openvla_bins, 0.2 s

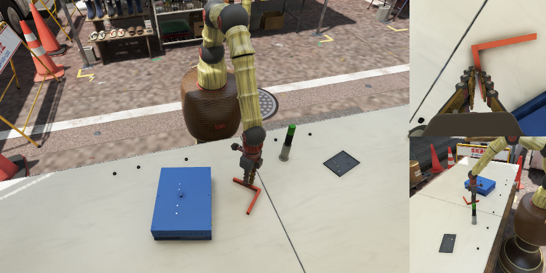R 190 195 1107, 3 72 69, -62 56 -55, 11. Base. Camera 961, -4 -71 -70

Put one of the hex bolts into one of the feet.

129 125 125 135 122 132 21 128 128 128
